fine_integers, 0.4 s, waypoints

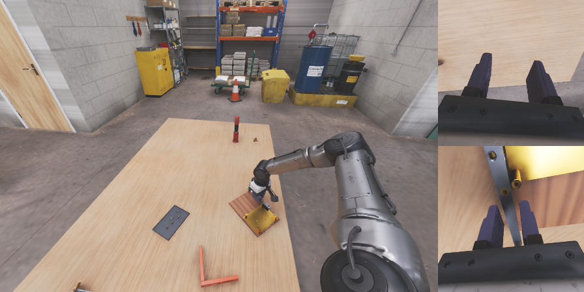R 273 -670 47, 1 0 -100, 49 87 0, 26. L 449 251 285, 0 0 -100, 0 100 0, 50. Base. Head -64 35. Camera 199 -79 746, 36 -73 -57, -90 -45 0
27260,-67012,4661,7903,30358,59,2571,44867,25089,28475,-3,31399,57,4998,0,0,0,-11092,6106

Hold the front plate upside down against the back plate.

26912,-66842,8572,7897,30355,59,4371,44871,25066,28484,-4,31398,55,4998,1,-1,-3,-11082,6106
